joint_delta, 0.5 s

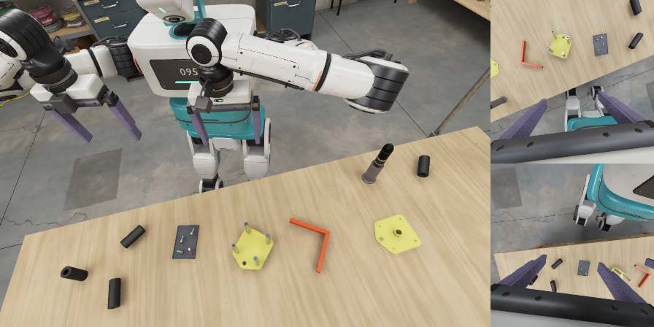R joints 109 45 -68 117 -59 114 -103, 325 -182 377, -1 0 -100, -9 100 0, 128. L joints 108 36 -72 127 -60 103 -79, 281 119 327, 0 0 -100, 9 -100 0, 128. Torso joints 357. Base. Camera 664 260 799, -54 -16 -83, -13 99 -11

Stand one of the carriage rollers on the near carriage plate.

R497482499489491498490500 L501516504513506501513500 B500500646
